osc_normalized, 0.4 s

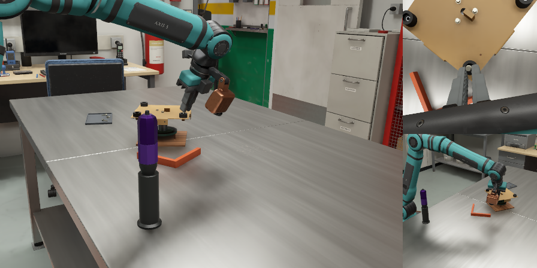R 750 231 128, -14 41 -90, 95 32 0, 8. Base. Camera 198 -794 398, 49 82 -29, 86 -51 2

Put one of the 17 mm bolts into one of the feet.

[0.003, 0.000, -0.019, 0.000, 0.000, 0.000, 1.00, 0.000, 0.000, 0.000]
